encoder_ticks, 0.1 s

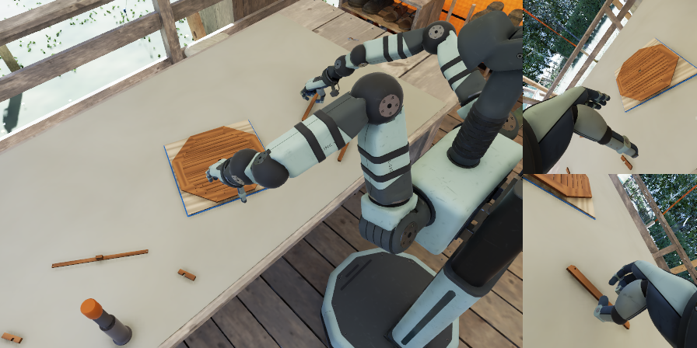R joints 116 25 41 82 24 -6 -50, 633 -156 44, 0 0 -100, 92 40 0, 14, tips 14 21 91, 14 58 92, 5 37 62, -9 34 55. L joints 159 -9 -69 118 -61 -21 -19, 399 395 254, 0 -1 -100, -100 0 0, 81, tips 13 10 103, 18 -89 104, 3 -89 105, -11 -90 102. Torso joints 600. Base. Camera -73 680 994, 48 -39 -79, -66 -75 -4
3365,2338,2513,2976,2324,1979,1483,14,14,21,91,14,58,92,5,37,62,-9,34,55,3858,1950,1267,3393,1354,1814,1833,81,13,10,103,18,-89,104,3,-89,105,-11,-90,102,600,0,0,2048

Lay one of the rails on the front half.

3336,2339,2495,2887,2294,1917,1441,14,14,21,91,14,58,92,5,37,62,-9,34,55,3858,1951,1267,3393,1354,1814,1833,81,13,10,103,18,-89,104,3,-89,105,-11,-90,102,600,0,0,2048
